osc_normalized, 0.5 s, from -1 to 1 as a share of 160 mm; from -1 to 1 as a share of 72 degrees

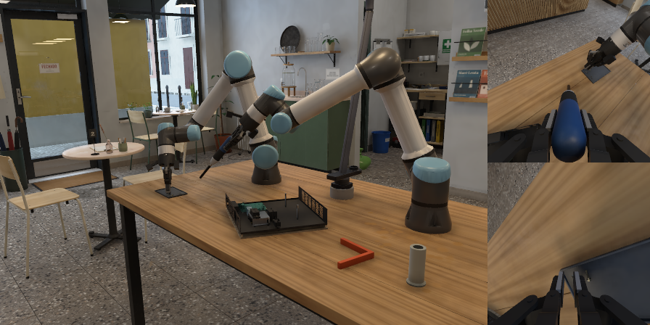R 543 -545 43, 23 36 -90, -49 -76 -43, 13. L 409 -251 258, 46 -52 -72, -64 -76 14, 32. Camera 1423 1109 567, -61 -76 -22, -78 63 -3

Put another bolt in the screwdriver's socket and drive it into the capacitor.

[-0.007, -0.002, -0.049, -0.001, -0.001, 0.043, 0.70, 0.000, 0.000, 0.000, 0.000, 0.000, 0.000, 1.00]
